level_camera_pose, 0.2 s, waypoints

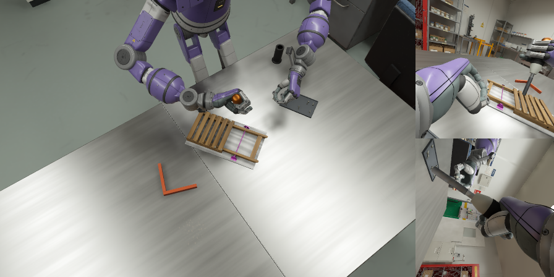R 125 877 541, 73 16 -67, 67 -34 66, 0, tips 35 63 103, 20 37 70, 5 36 69, -9 32 63. L 237 981 664, -76 56 -33, -26 21 94, 0, tips 18 -41 106, 19 -53 108, 6 -45 63, -10 -43 56. Base. Camera 1100, -3 89 45, 100 3 0
R531719385573516433567466566000t500500500i500500500m500500500r500500500 L559745416424556467474521594000t500500500i500500500m500500500r500500500 B500500500

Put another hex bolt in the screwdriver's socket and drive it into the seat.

R533715385571507430566458563000t499503499i501509486m500510488r498512491 L555746413424547455458518589000t501496498i501505497
